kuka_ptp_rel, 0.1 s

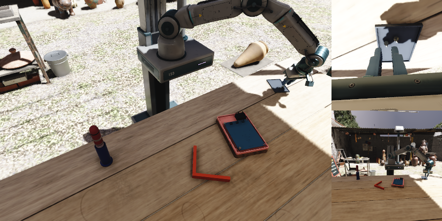R joints -41 64 -6 63 29 68 46, 494 444 41, -38 17 -91, -40 -92 0, 16. Torso joints 506. Base. Camera 940 -530 688, -63 35 -69, 50 87 -2

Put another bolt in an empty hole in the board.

PTP_REL {A1 -0.02, A2 0.01, A3 0.02, A4 0.10, A5 0.02, A6 -0.11, A7 -0.03}
GRIP(12.2)
